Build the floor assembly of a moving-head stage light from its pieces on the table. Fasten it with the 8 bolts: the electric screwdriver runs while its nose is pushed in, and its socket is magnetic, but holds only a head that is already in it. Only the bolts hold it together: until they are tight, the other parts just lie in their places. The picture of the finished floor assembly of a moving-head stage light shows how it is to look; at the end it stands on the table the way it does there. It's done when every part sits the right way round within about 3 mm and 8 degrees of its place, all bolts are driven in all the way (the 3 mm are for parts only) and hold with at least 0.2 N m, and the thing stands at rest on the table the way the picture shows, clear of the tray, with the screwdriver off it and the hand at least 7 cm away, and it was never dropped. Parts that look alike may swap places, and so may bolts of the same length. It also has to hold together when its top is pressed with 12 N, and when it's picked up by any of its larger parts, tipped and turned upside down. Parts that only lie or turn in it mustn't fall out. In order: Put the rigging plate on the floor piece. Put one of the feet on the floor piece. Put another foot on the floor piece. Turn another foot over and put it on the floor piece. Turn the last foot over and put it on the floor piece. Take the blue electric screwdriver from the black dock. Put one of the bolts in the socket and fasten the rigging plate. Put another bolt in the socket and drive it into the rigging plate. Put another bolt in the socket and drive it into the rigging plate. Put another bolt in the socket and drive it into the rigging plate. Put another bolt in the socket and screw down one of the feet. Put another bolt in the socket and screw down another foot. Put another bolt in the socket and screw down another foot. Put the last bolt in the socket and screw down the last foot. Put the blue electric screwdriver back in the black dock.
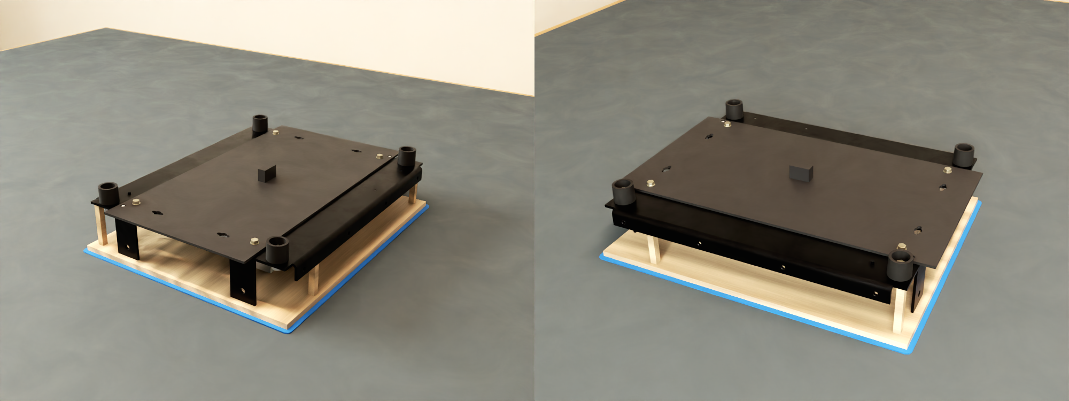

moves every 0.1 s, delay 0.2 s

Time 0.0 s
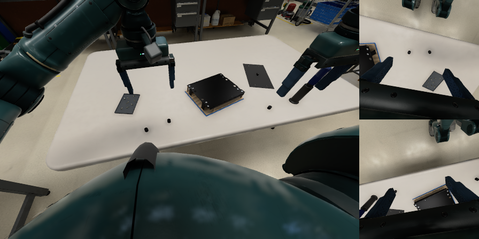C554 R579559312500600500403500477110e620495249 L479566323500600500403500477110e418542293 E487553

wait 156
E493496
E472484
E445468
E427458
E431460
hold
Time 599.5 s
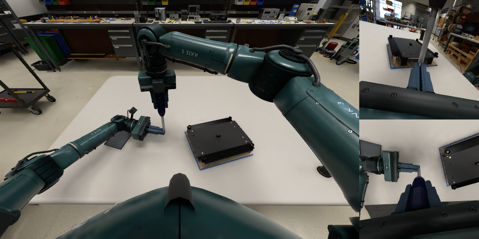C546 R483579340500600499598500517029e550534309 L483616339598508484484500401002e406589280 E500545

hold
R501503499
R501503500
R500504501
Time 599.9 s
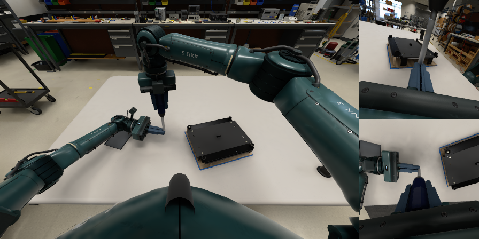C546 R483580339500600500598500517029e551534309 L483616339598508484484500401001e406589280 E500545

R500502501
R500499500
R500498499
R500499499
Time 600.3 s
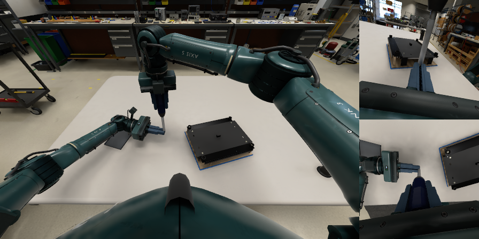C546 R483580340500600499598500518029e550534309 L483616339598508484484500401002e406589280 E500545

hold
hold
hold
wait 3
L500500500500500500509
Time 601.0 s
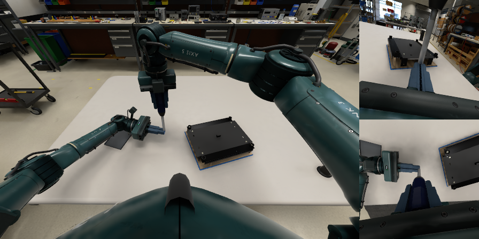C546 R483579340500600500598500517029e550533309 L483616339598507484484500401001e406589280 E500545

hold
hold
hold
hold
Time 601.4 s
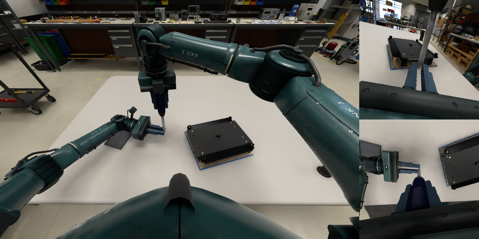C546 R483579340500600500598500517029e551534309 L483615339598507484484500401010e406589280 E500545

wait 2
R500498500499500500500
R500497500
R500495499
R500493499
R500492500
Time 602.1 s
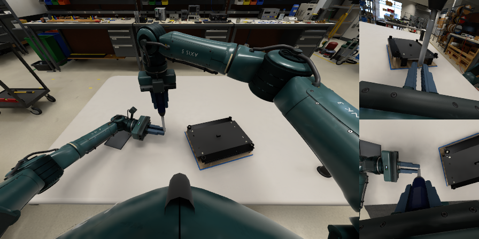C546 R483579340500600499598500518029e550533309 L483616339598507484484500401010e406589280 E500545

R500490500
R500489500
R500490501
hold
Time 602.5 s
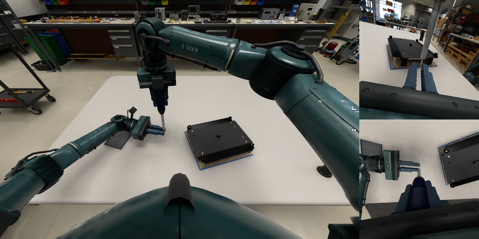C546 R483575339500600499598500518029e550532308 L483616339598507484484500401010e406589280 E500545

R500498500
hold
hold
hold
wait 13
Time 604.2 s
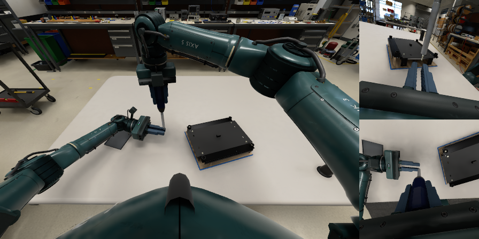C546 R483574340500600499598500517029e550531308 L483616339598507484484500401010e406589280 E500545

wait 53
R501498499 L498500500
R503495497 L495499501
R508493494 L490499502497500502500
R515492489 L485499502494499505500
R523494483 L482500503489498511500
R530496477 L480500504483497517500
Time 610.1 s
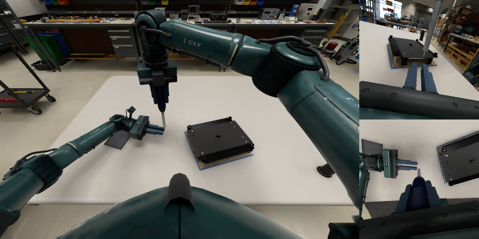C546 R485572338500600499598500517029e552530308 L481615339598508484484498401010e405588280 E500545

R534500474500500500500 L480502504479495521500
R536503473 L481504504476492525500
R536506473 L481506503475489526500
R536508473 L480506504475486527500
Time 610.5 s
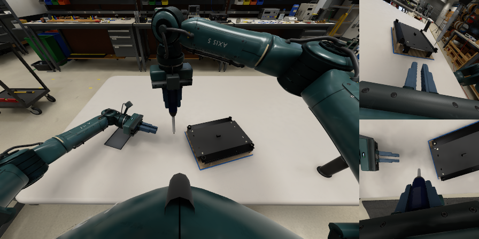C546 R497571330500600500598500517029e567530308 L473616340595526484492473404010e398581280 E500545

R536511473500500500500 L479507504477484527500
R536513473 L480507504478482526500
R532513476 L480508504480480525500
R527514480 L478508504481477526500
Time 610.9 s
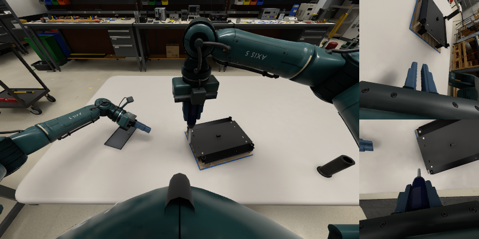C546 R512574318500600500598500517029e585533304 L464618342582556487526444422010e392570282 E500545

R520512485 L478507504483476525500e497475506
R513510490 L478506505485474525500
R506506495 L478507505487473524500
L478508504489471524500
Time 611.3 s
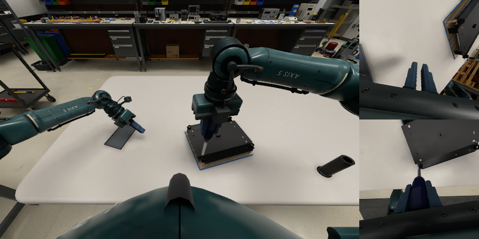C546 R524581310500600500598500517029e597537299 L455622343560580490568443454010e389560284 E500545

L479507504492471524500
R500499500 L478506504494470523500
L478507505497470521500
L479508504499474519500
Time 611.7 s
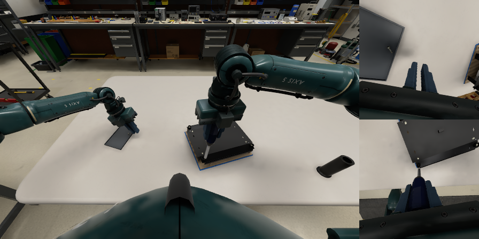C546 R526583308500600500598500517029e599538298 L446625345531595495595469497010e390553287 E500545

L483508503500480515500
L487508503501486510500
L490507502500491505500
L494505501500496502500
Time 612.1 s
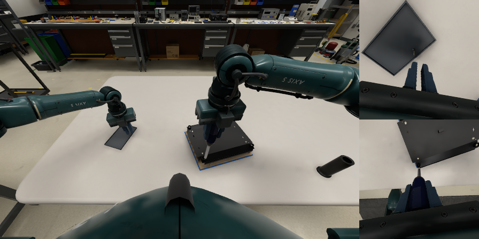C546 R526583308500600500598500517029e599538298 L438628347505600499594496534010e393549289 E500545

L497503501
hold
hold
L500500499
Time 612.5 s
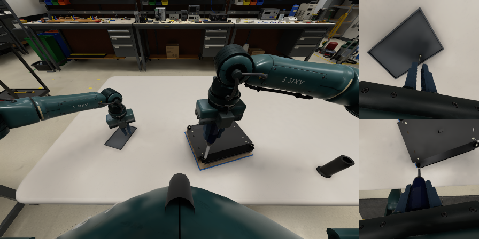C546 R526583308500600500598500517029e599538298 L435630347500600500591500542010e394550290 E500545

hold
hold
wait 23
R499500502
R499502504
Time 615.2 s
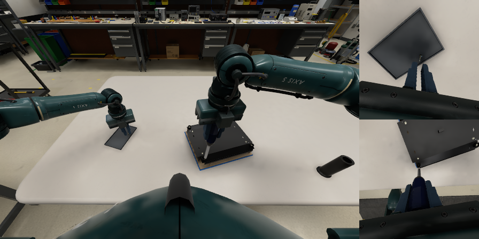C546 R526583308500600500598500517029e599538298 L434630347500600500591500541010e393550290 E500545

R498503505
R498502505
R499502504
R500503502
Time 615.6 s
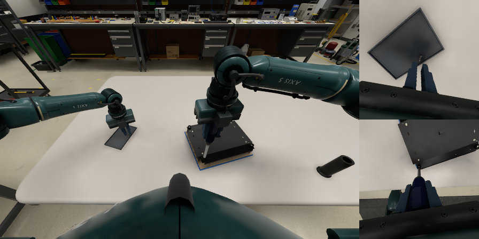C546 R525584310500600500598500518029e598539298 L434630347500600500591500541010e393550290 E500545

R500503500
R500503500
R500503500
R500502500
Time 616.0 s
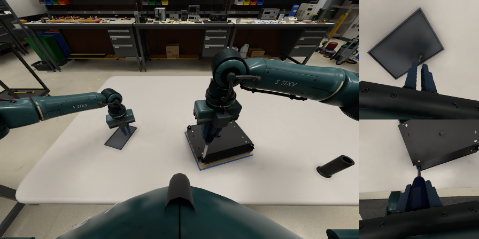C546 R525585311500600500598500517029e598540299 L434630347500600500591500541010e393550290 E500545

R500502500
R500502500
R500499500
hold
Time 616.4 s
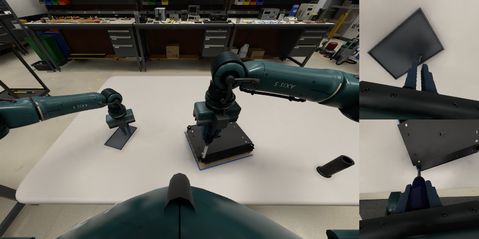C546 R525586311500600500598500517029e598540299 L434630347500600500591500541010e393550290 E500545

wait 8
R500500500
R500502499
R501504499
R501505499
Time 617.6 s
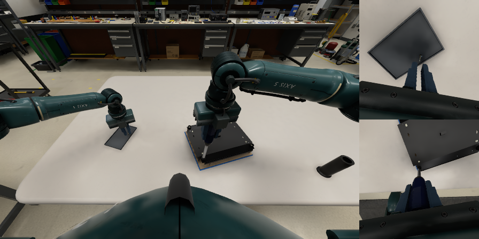C546 R525586311500600500598500517029e598540299 L434630347500600500591500541010e393550290 E500545

hold
R500504500
hold
hold
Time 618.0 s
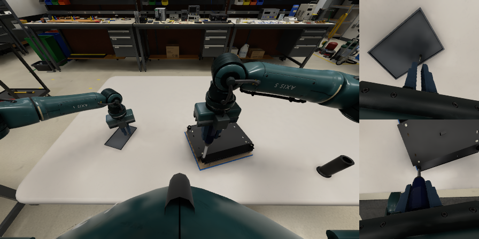C546 R525587311500600500598500517029e598541298 L434630347500600500591500541010e393550290 E500545

R499502499
R500500499
R500502499
R501503499
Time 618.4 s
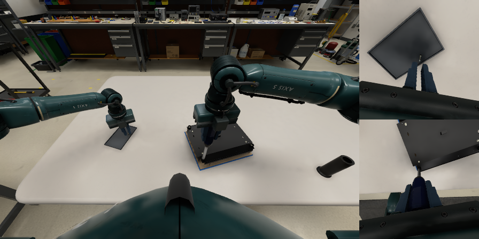C546 R525588311500600500598500517029e598541298 L434630347500600500591500541010e393550290 E500545

R501505500
hold
R501503501
R500503501
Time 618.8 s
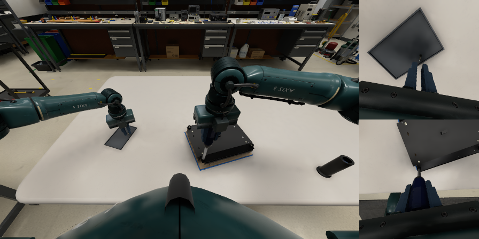C546 R525589311499600500598501517029e598542298 L434630347500600500591500541010e393550290 E500545

hold
R500503500
hold
hold
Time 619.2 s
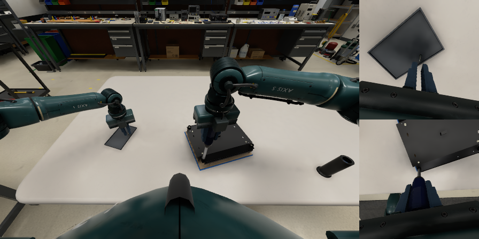C546 R525589311500600500598500517029e598542299 L434630347500600500591500541010e393550290 E500545

hold
hold
hold
Re498521500
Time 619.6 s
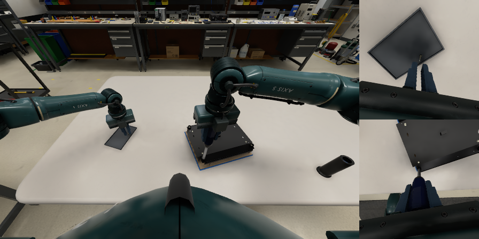C546 R525589311500600500598500517029e598542298 L434630347500600500591500541010e393550290 E500545

R501503499
R501504500
hold
R500503500
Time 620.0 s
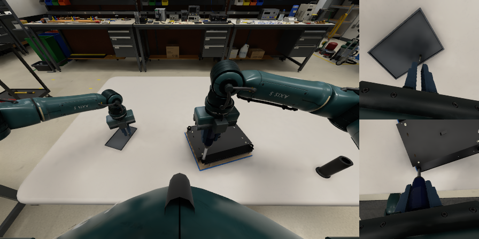C546 R525590311500600501598500517029e598548298 L434631347500600500591500541010e394550290 E500545

hold
hold
hold
hold
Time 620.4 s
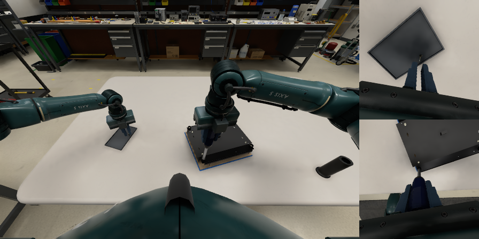C546 R525590311500600500598500517029e598548298 L435631347500600500591500541010e394551290 E500545

hold
hold
R500503499
R500504499
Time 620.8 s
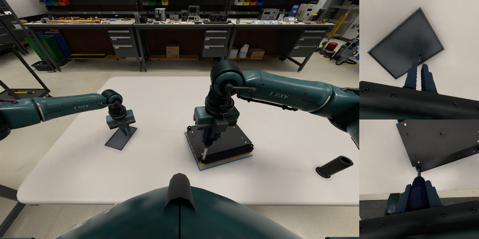C546 R525590311500600500598500517029e598548298 L435631347500600500591500541010e394551290 E500545

hold
R500504500
R500504500
hold
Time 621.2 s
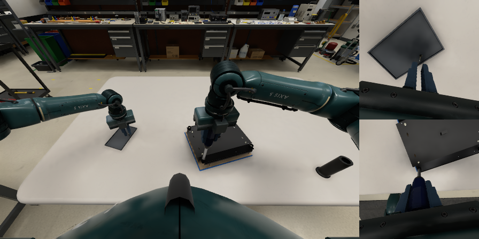C546 R525591311500600501598500517029e598548298 L434631347500600500591500541010e394550290 E500545

hold
hold
hold
hold
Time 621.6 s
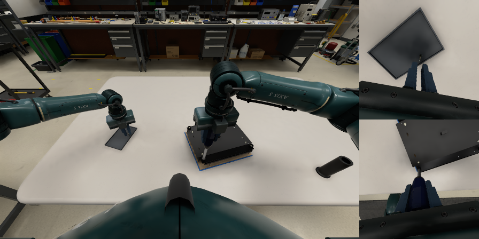C546 R525591311500600500598500517029e598548298 L434631347500600500591500541010e394550290 E500545

R500505499
hold
hold
R500505500
